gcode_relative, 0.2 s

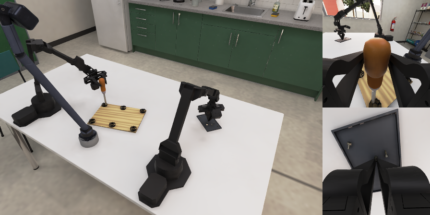R 499 -506 775, 1 0 -100, 61 -79 0, 2. L 282 125 941, -28 -95 -12, -96 28 1, 37. Camera -491 -757 1633, 68 40 -62, 52 -86 0

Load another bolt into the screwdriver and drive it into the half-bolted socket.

T1 G91 G1 X0.0 Y0.0 Z0.0 A0.0 B0.0 C0.0 S0.0
T2 G91 G1 X0.3 Y0.0 Z-0.7 A0.0 B0.0 C0.0 S32.4
